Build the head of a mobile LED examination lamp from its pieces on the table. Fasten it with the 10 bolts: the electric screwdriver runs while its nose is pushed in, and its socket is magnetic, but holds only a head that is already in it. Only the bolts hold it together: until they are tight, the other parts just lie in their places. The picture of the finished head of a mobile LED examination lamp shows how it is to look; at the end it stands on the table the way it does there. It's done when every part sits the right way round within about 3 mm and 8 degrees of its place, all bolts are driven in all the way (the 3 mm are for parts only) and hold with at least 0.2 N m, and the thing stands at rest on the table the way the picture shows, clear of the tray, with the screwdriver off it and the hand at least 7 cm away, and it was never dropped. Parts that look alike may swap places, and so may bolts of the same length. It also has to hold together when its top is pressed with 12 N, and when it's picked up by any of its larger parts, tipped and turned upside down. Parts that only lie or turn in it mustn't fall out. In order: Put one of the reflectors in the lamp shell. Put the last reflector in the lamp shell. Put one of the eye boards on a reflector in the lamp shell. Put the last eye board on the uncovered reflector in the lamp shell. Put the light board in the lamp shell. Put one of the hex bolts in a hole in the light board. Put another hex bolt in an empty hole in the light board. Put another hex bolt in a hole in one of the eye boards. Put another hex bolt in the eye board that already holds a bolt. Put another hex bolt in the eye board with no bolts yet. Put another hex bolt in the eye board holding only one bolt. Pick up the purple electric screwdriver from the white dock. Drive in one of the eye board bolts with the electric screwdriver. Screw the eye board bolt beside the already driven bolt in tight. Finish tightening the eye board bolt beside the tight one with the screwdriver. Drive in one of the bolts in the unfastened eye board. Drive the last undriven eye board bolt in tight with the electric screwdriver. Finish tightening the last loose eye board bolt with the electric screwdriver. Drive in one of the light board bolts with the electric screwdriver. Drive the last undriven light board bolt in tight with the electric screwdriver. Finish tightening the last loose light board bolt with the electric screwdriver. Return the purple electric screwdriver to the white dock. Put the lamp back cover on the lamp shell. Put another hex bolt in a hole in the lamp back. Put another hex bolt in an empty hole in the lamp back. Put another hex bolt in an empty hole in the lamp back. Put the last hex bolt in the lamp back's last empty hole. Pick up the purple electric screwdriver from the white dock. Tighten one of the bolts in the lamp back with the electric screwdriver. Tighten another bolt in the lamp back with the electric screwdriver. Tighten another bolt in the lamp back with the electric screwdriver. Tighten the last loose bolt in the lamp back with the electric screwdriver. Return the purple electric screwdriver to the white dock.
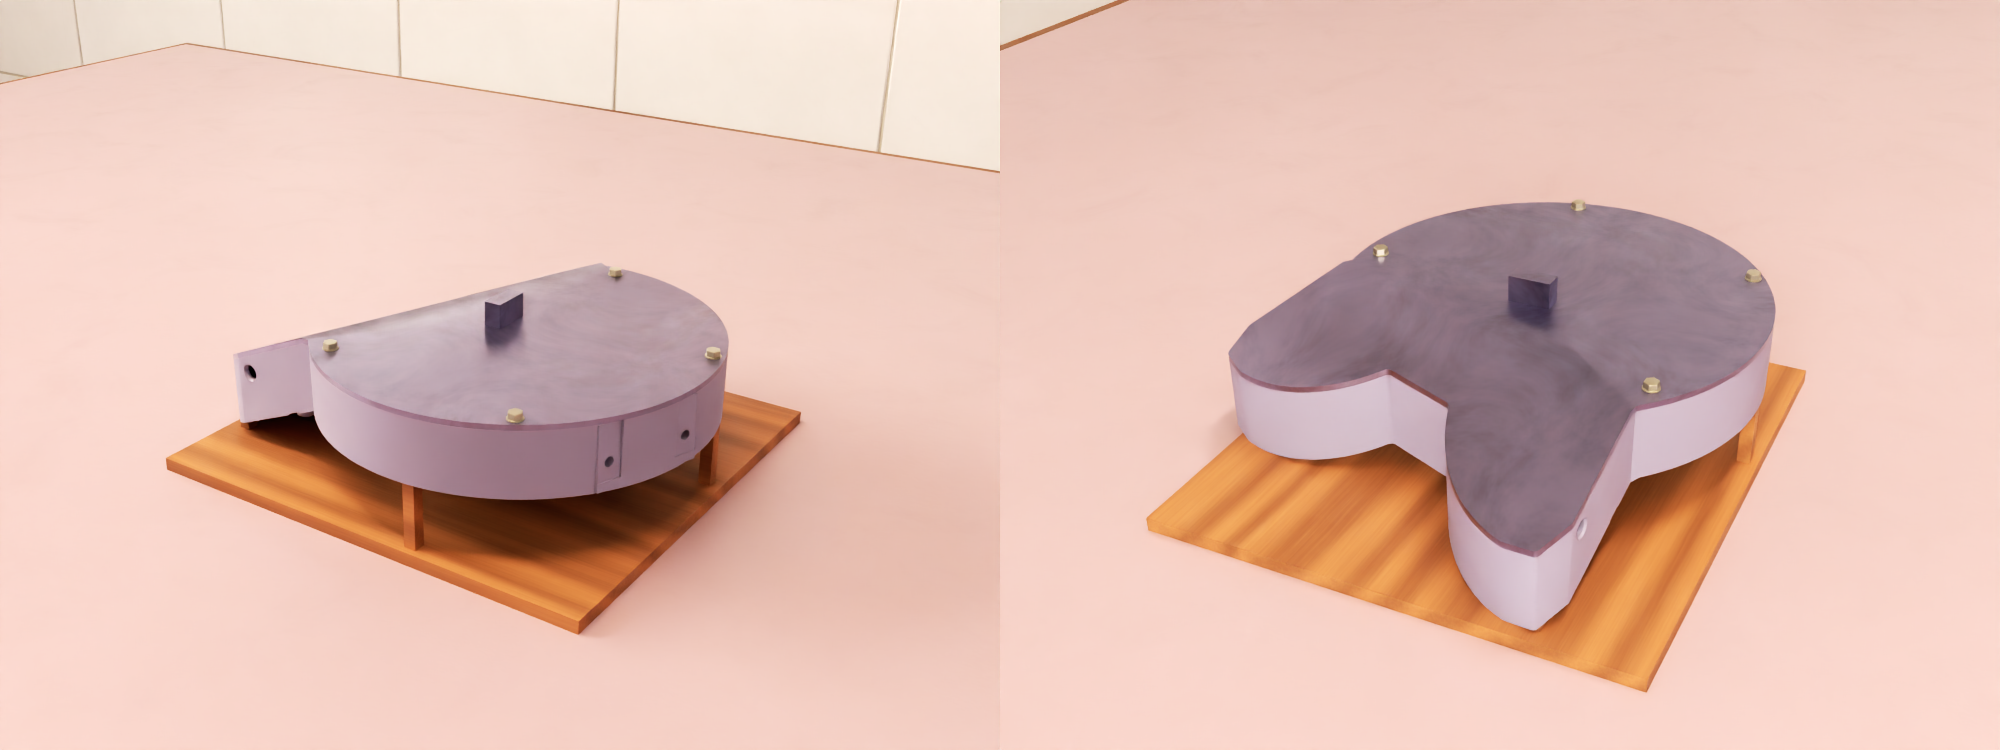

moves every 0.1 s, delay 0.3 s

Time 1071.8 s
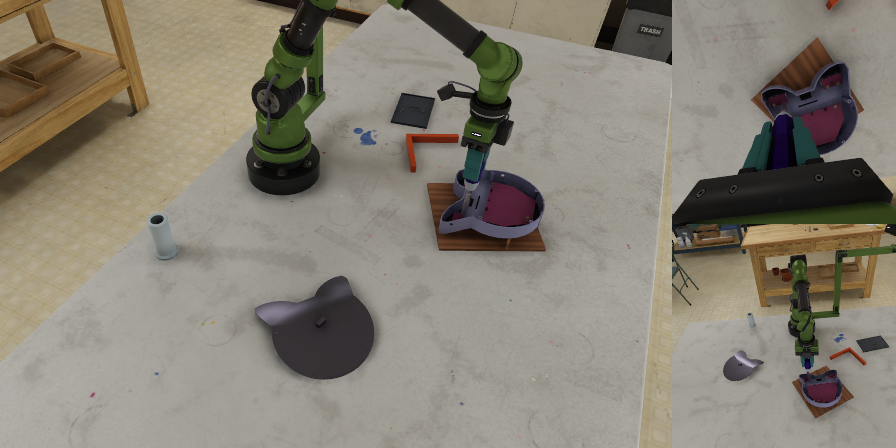C545 R572666455501600500551500586027e506580486

hold
hold
hold
hold
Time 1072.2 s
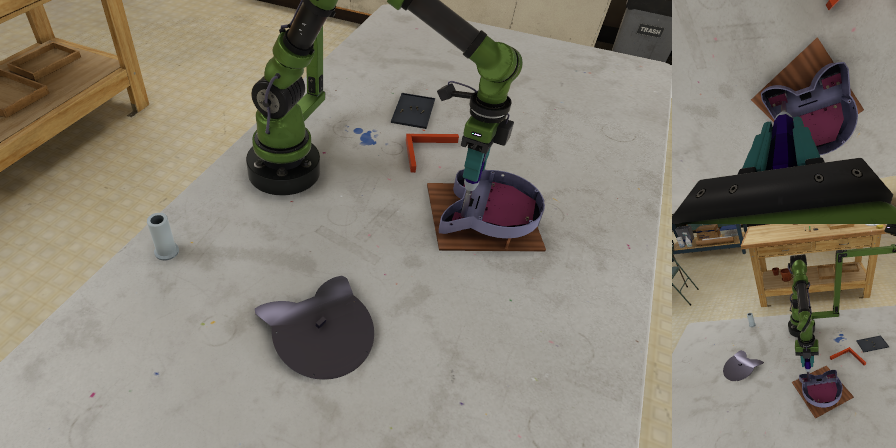C545 R572666455501600500551500586027e506580486

hold
hold
hold
hold
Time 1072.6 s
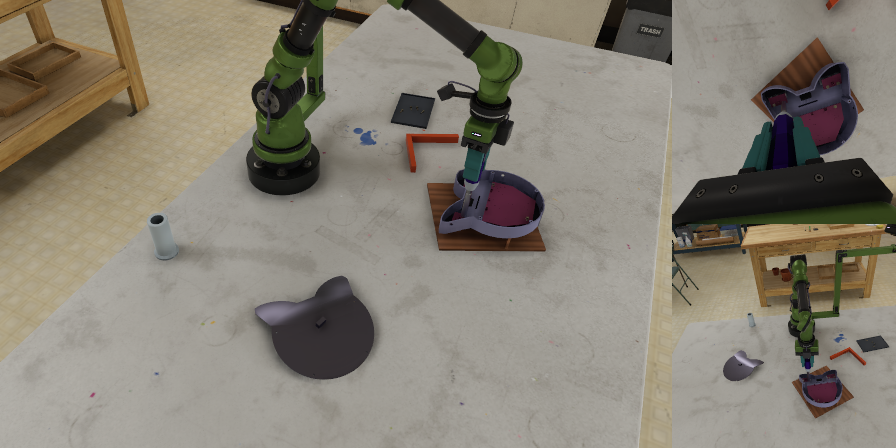C545 R572666455501600500551500586027e506580486

hold
hold
hold
hold
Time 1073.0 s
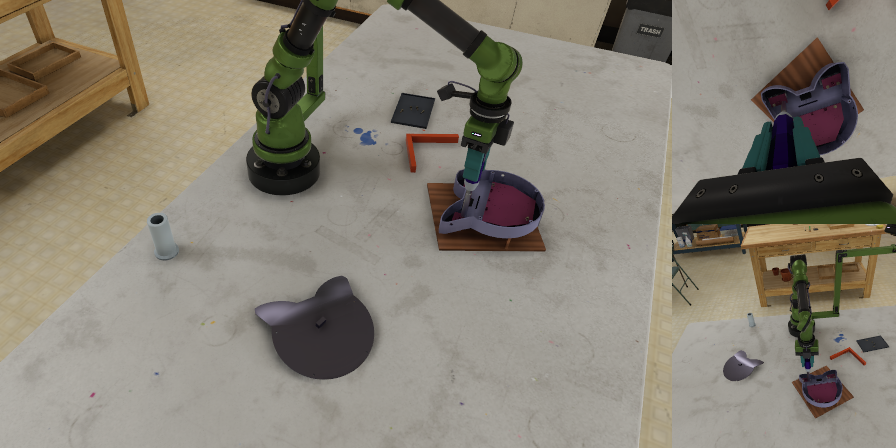C545 R572666455501600500551500586027e506580486

hold
hold
hold
hold
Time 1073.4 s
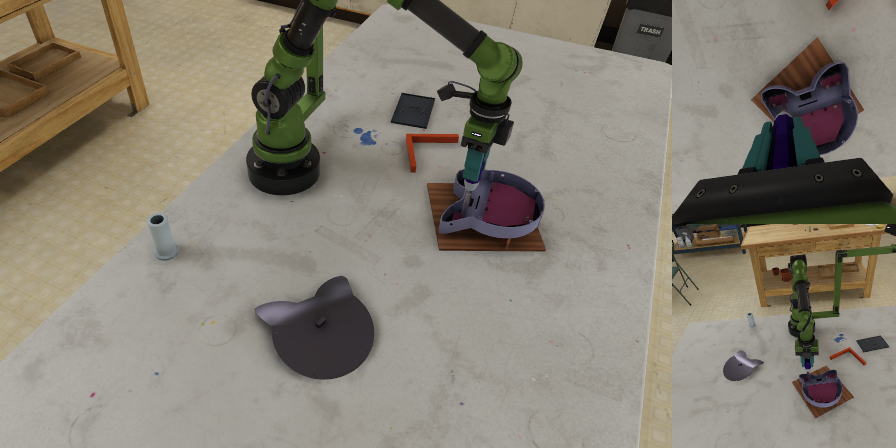C545 R572666455501600500551500586027e506580486

hold
hold
hold
hold
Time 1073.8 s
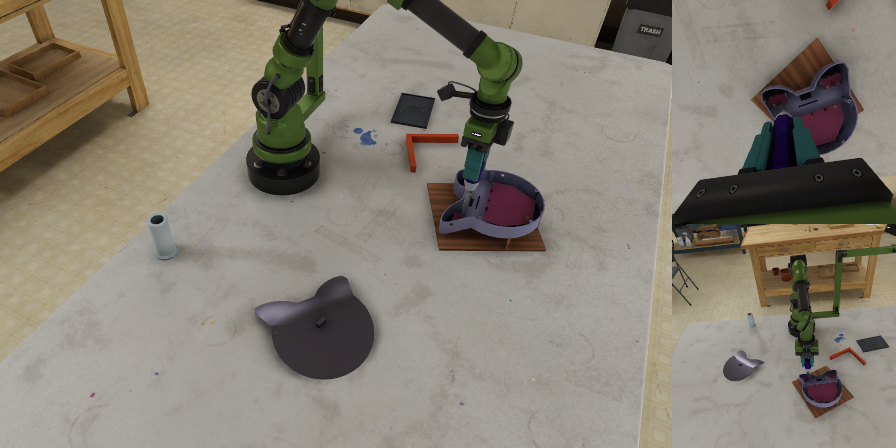C545 R572666455501600500551500586027e506580486

hold
hold
hold
hold
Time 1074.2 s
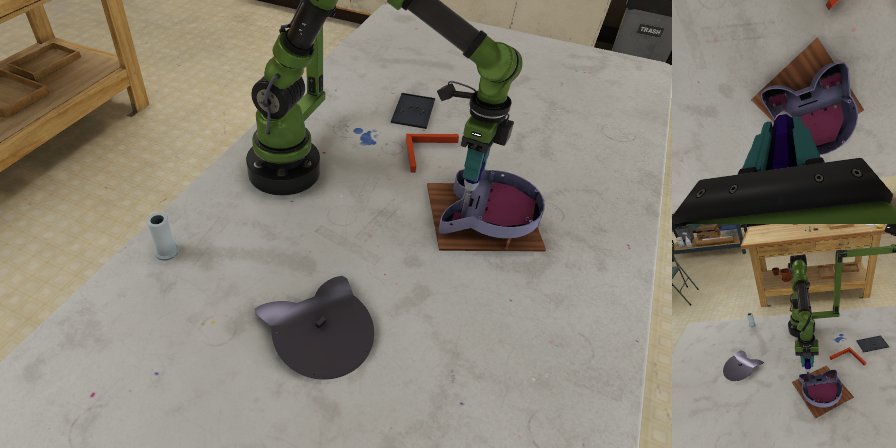C545 R572666455501600500551500586027e506580486

hold
hold
hold
hold
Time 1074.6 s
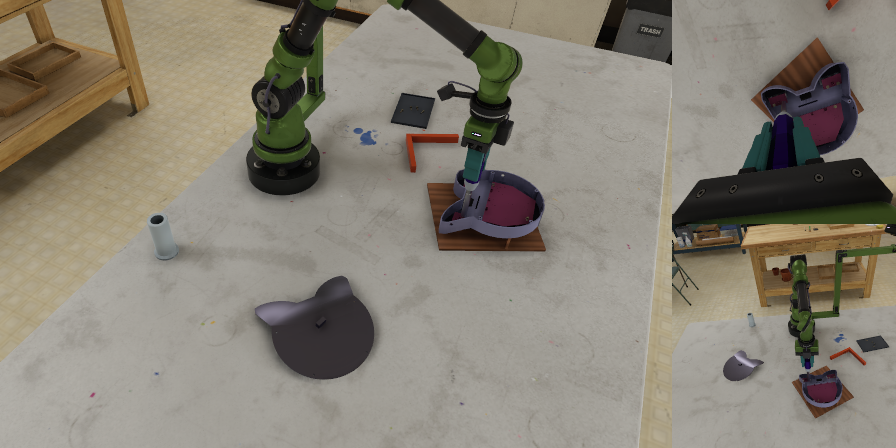C545 R572666455501600500551500586027e506580486

hold
hold
hold
hold
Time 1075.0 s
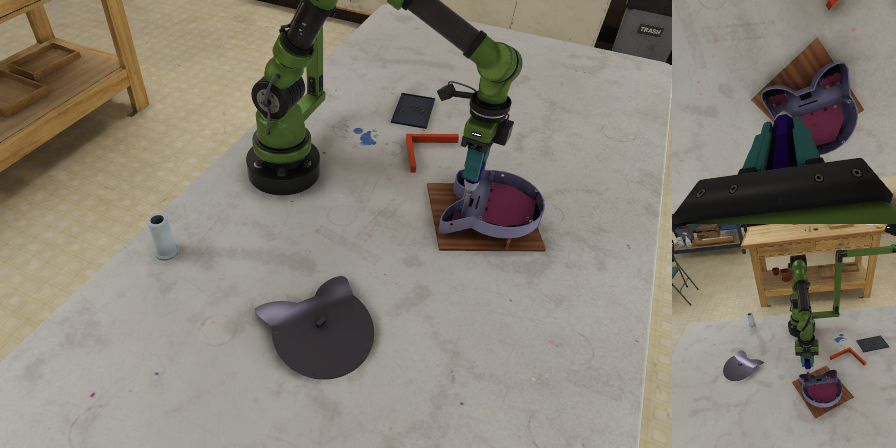C545 R572666455501600500551500586027e506580486

hold
hold
hold
hold
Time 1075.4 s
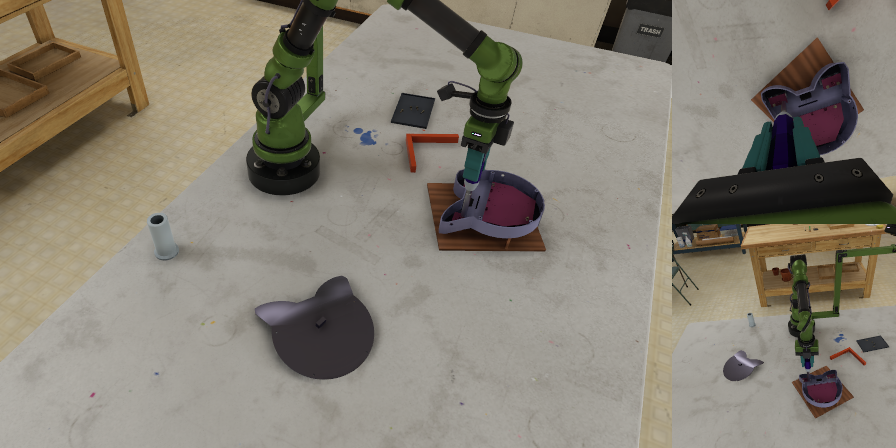C545 R572666455501600500551500586027e506580486

hold
hold
hold
hold
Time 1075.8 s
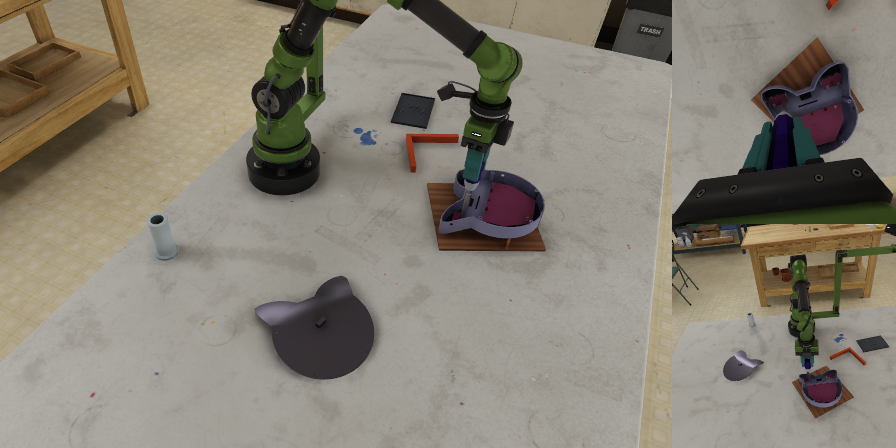C545 R572666455501600500551500586027e506580486

hold
R500501500
R500503500
R500505500
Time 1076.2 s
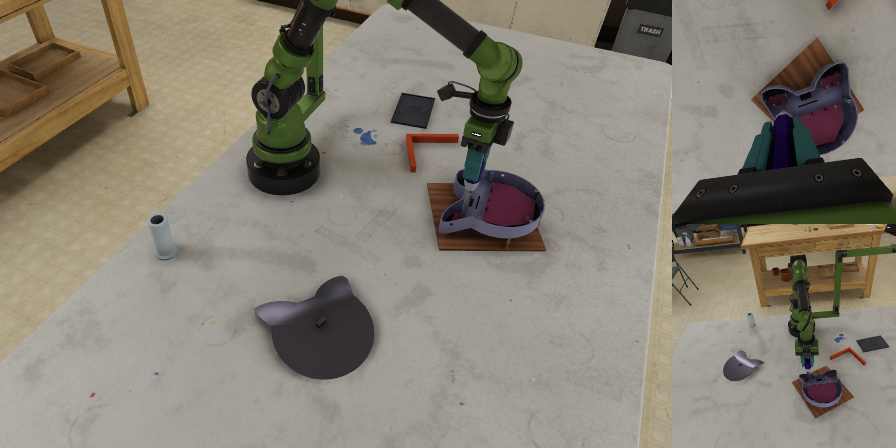C545 R572666455501600500551500586027e506580486

hold
hold
R500504500
hold
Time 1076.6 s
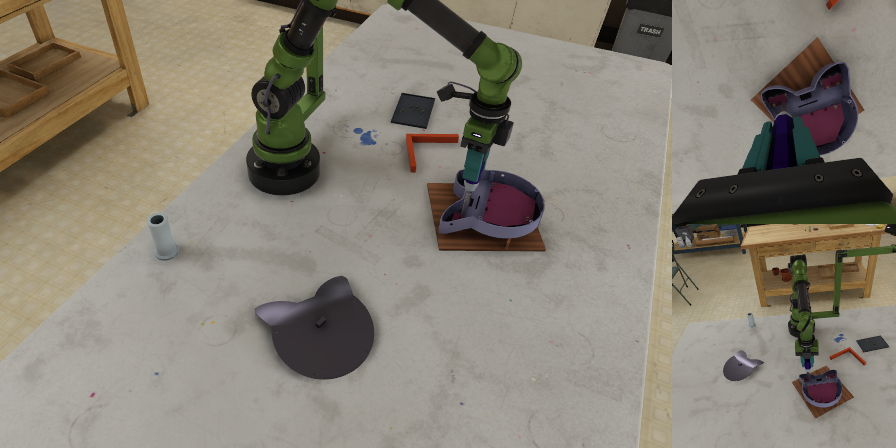C545 R572667455501600500551500586027e506580486

hold
R500504500
hold
R500504499
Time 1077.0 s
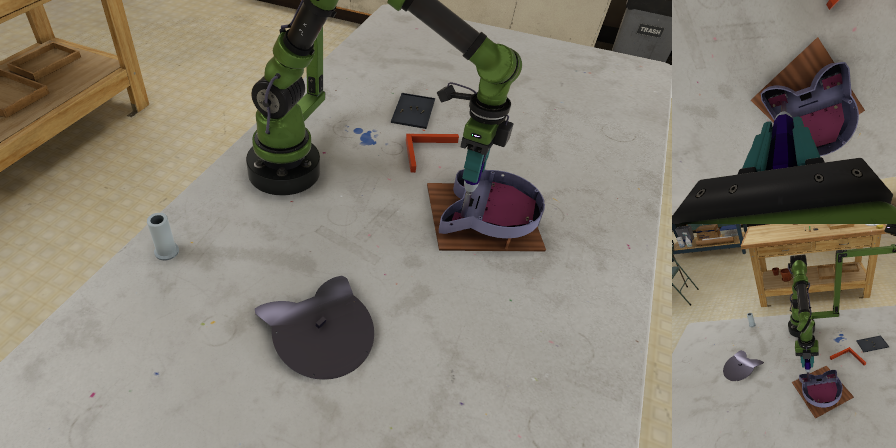C545 R572667455501600500551500586027e507580486

hold
hold
hold
hold
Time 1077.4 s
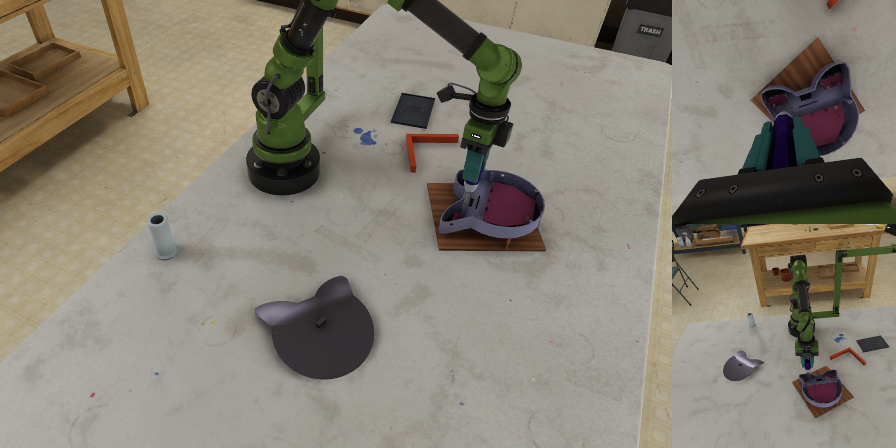C545 R572667455501600500551500586027e507580486

hold
R500502500
R500500500
R500500500
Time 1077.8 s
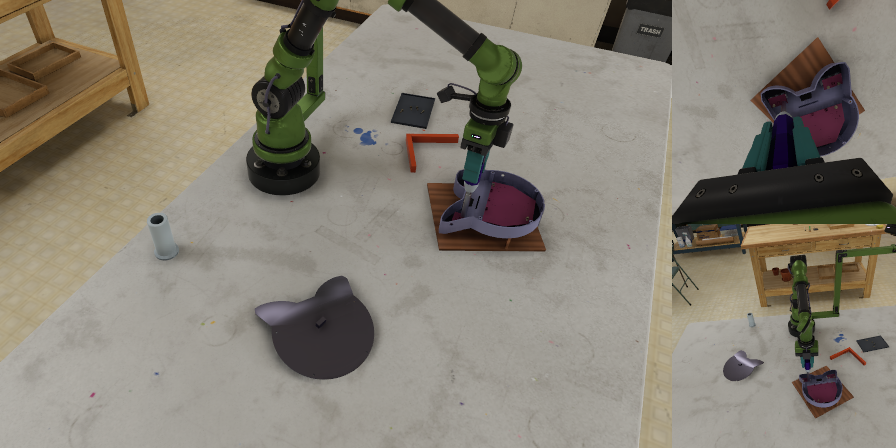C545 R572667455501600500551500586027e507580486

hold
hold
hold
hold
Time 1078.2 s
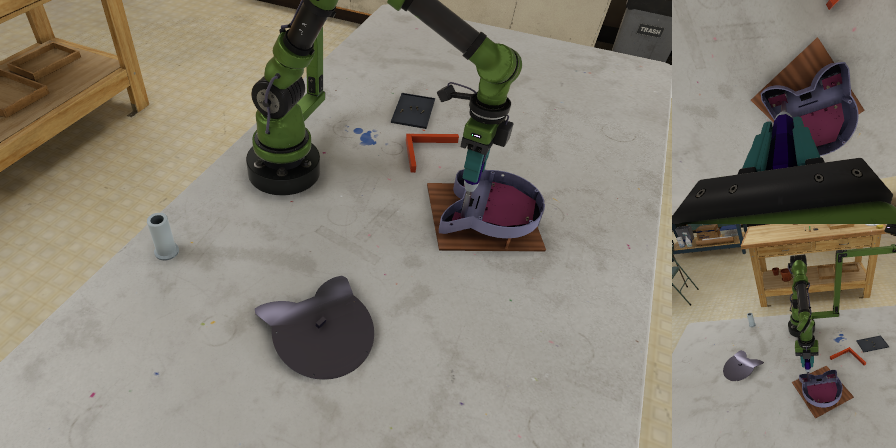C545 R572667455501600500551500586027e506580486

hold
hold
hold
hold
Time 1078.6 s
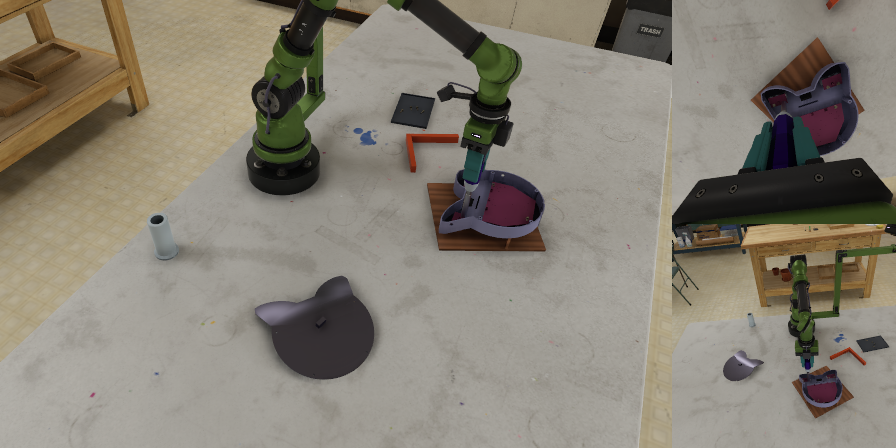C545 R572667455501600500551500586027e506580486

hold
hold
hold
hold
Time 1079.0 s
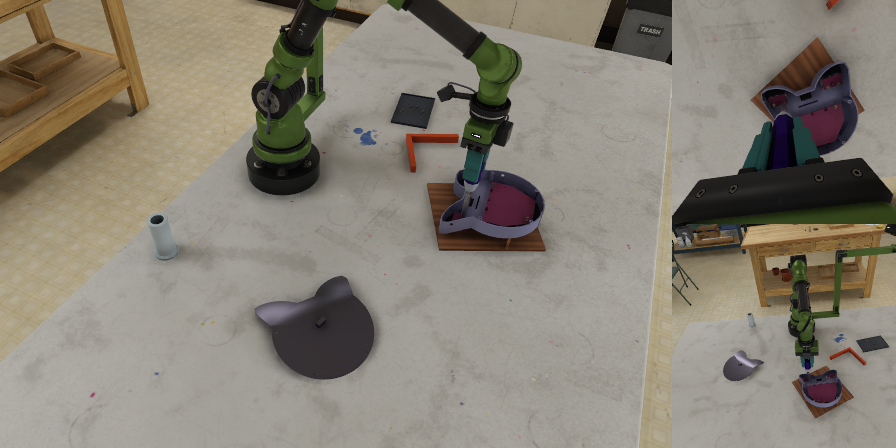C545 R572667455501600500551500586027e506580486

hold
hold
hold
hold
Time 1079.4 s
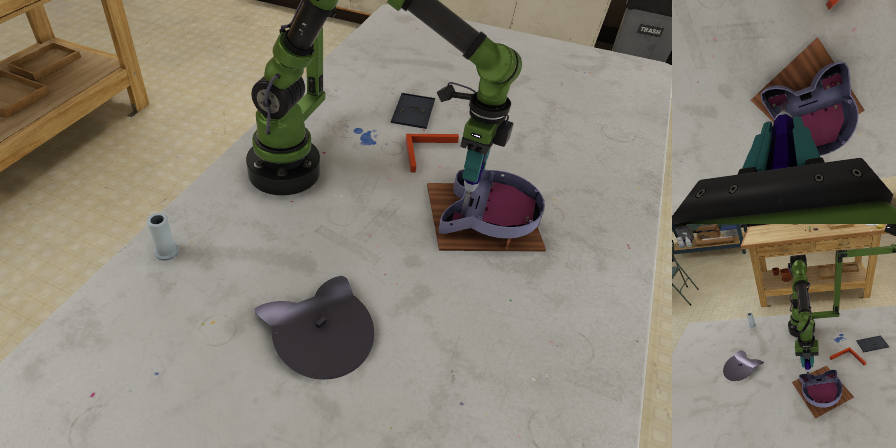C545 R572667455501600500551500586027e506580486

hold
hold
hold
hold
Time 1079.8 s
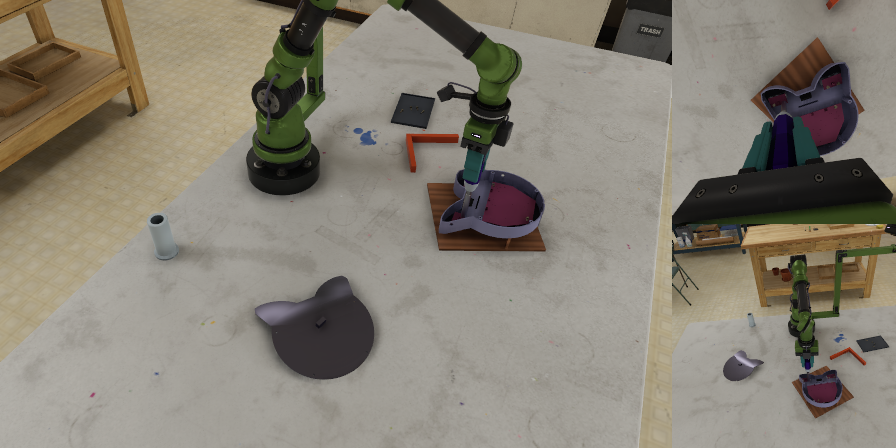C545 R572667455501600500551500586027e506580486

hold
hold
hold
hold
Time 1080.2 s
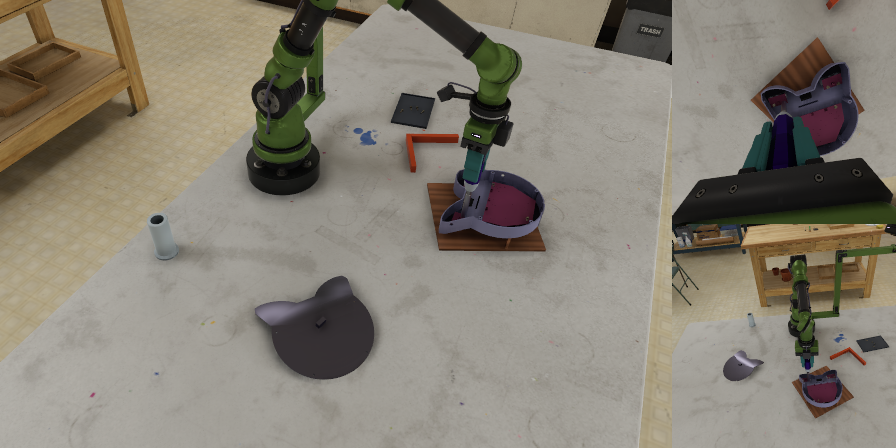C545 R572667455501600500551500586027e506580486

hold
hold
hold
hold
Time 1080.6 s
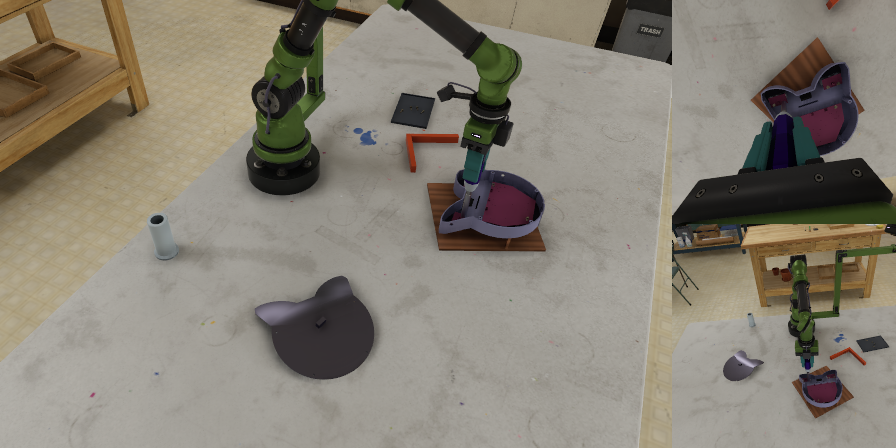C545 R572667455501600500551500586027e506580486

hold
hold
hold
hold
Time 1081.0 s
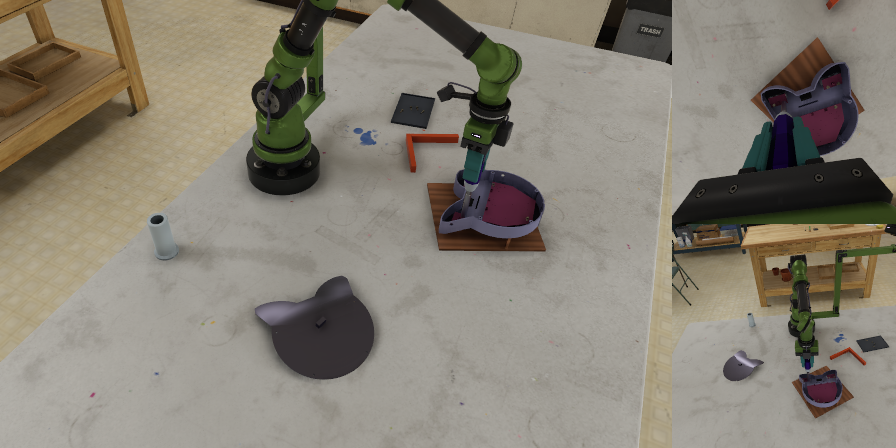C545 R572667455501600500551500586027e506580486

hold
hold
hold
hold
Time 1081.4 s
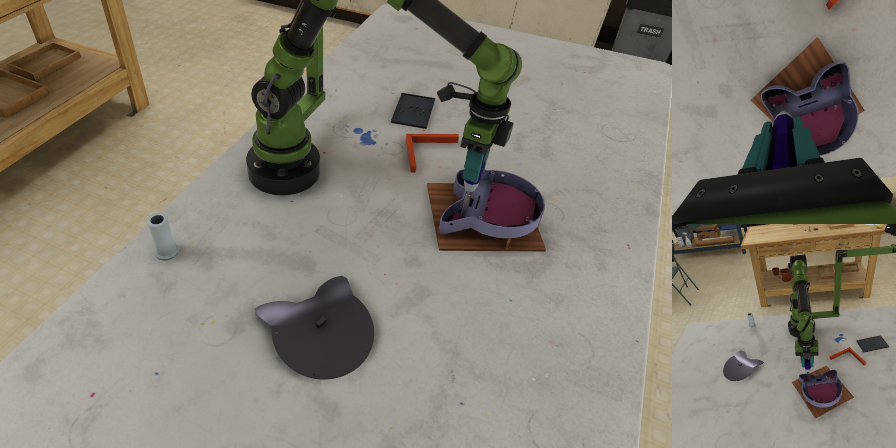C545 R572667455501600500551500586027e506580486

hold
hold
hold
hold
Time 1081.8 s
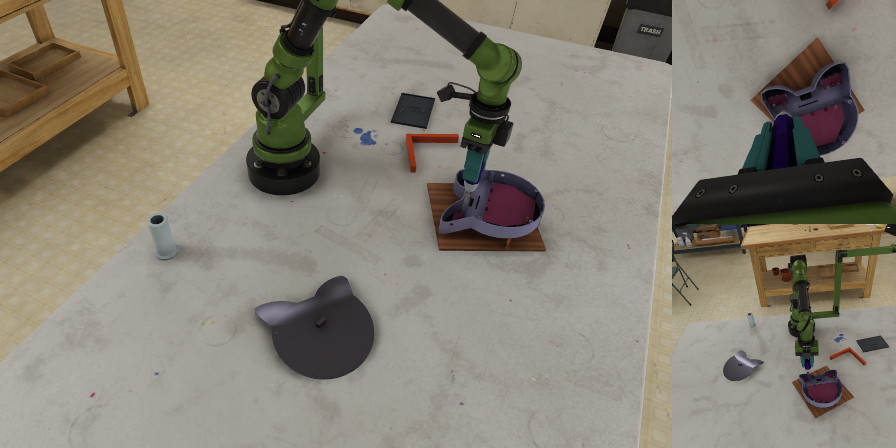C545 R572667455501600500551500586027e506580486

hold
hold
hold
hold
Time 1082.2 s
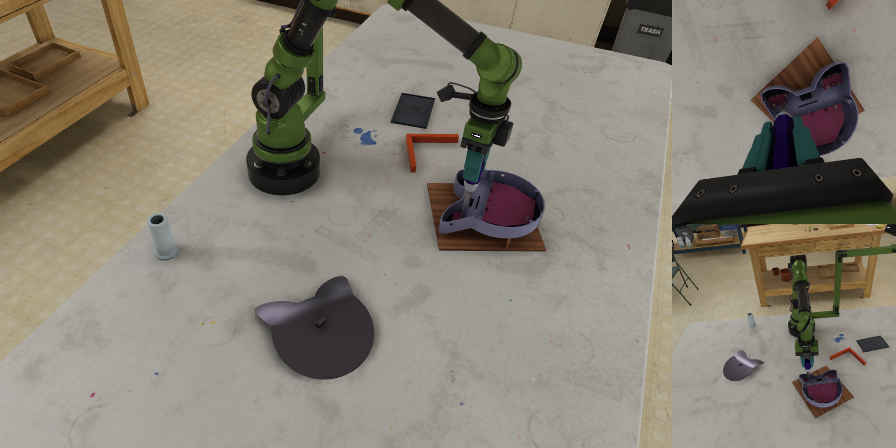C545 R572667455501600500551500586027e506580486

hold
hold
hold
hold
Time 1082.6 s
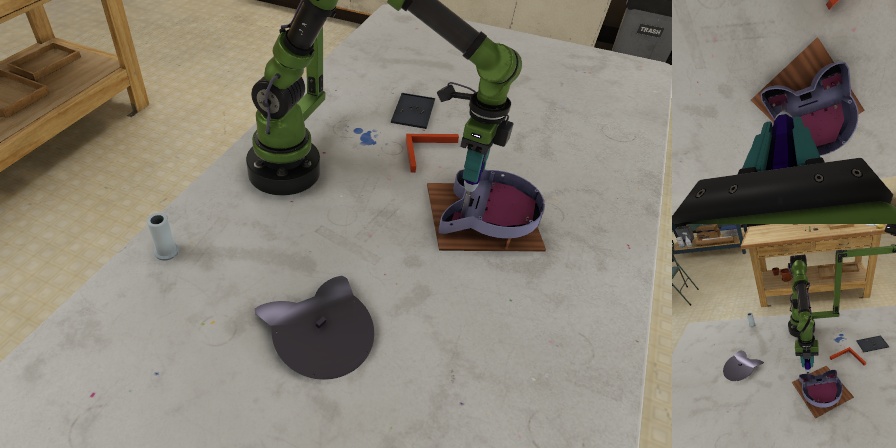C545 R572667455501600500551500586027e506580486

hold
hold
hold
hold
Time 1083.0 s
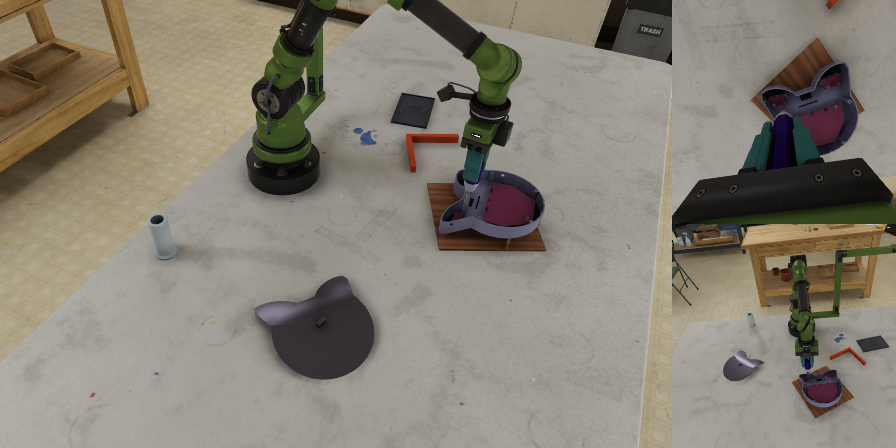C545 R572667455501600500551500586027e506580486

hold
hold
hold
hold
